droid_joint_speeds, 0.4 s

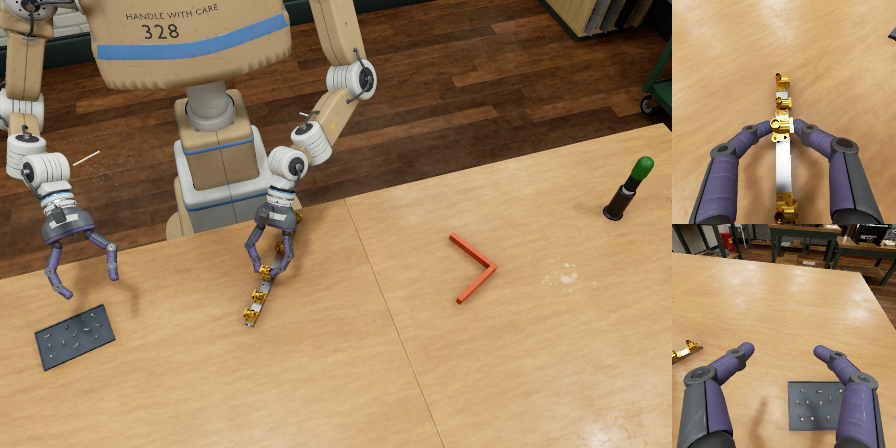R joints -2 26 -2 116 -24 -43 127, 497 -301 186, 87 16 -47, 18 -98 0, 69, tips 0 -43 146, 0 43 146. L joints 26 13 -52 84 -16 -44 129, 482 31 61, 59 -41 -70, -57 -82 -1, 19, tips 0 16 146, 0 -19 146. Torso joints 556. Base. Camera 1152 -21 1131, -56 18 -81, 29 96 1

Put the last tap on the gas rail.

[0.00, 0.00, 0.00, 0.00, 0.00, 0.00, 0.00, 0.45, 0.000, 0.000, 0.000, 0.000, 0.000, 0.000, -0.02, -0.03, -0.05, -0.13, 0.10, 0.11, -0.07, 0.97, 0.000, 0.000, 0.000, 0.000, 0.000, 0.000, 0.000, 0.000, 0.000, 0.000]
